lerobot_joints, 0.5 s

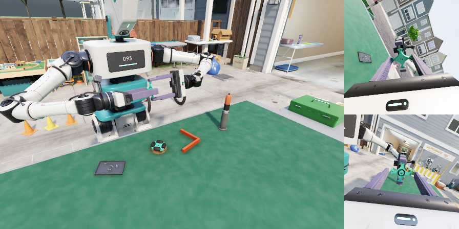R joints 46 56 -51 115 -31 42 -90, 400 -20 299, 0 100 0, 97 0 26, 92. L joints 79 59 -91 116 1 33 -28, 398 -2 300, 0 -100 0, -26 0 96, 73. Torso joints 310. Base. Camera 1038 -371 583, -70 53 -48, 59 81 2
{"right_j1.pos": 46.2, "right_j2.pos": 56.2, "right_j3.pos": -50.9, "right_j4.pos": 115.2, "right_j5.pos": -31.4, "right_j6.pos": 42.0, "right_j7.pos": -90.2, "right_grip.pos": 72, "left_j1.pos": 79.0, "left_j2.pos": 59.1, "left_j3.pos": -91.1, "left_j4.pos": 116.2, "left_j5.pos": 0.8, "left_j6.pos": 33.2, "left_j7.pos": -27.9, "left_grip.pos": 57, "t1.pos": 309.7, "forward.pos": 0.0, "left.pos": 0.0, "turn_left.pos": 0.0}

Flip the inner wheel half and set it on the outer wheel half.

{"right_j1.pos": 47.1, "right_j2.pos": 56.7, "right_j3.pos": -51.5, "right_j4.pos": 116.3, "right_j5.pos": -32.5, "right_j6.pos": 40.9, "right_j7.pos": -88.7, "right_grip.pos": 69, "left_j1.pos": 79.0, "left_j2.pos": 59.1, "left_j3.pos": -91.0, "left_j4.pos": 116.2, "left_j5.pos": 0.8, "left_j6.pos": 33.2, "left_j7.pos": -27.9, "left_grip.pos": 54, "t1.pos": 309.7, "forward.pos": 0.0, "left.pos": 0.0, "turn_left.pos": 0.0}
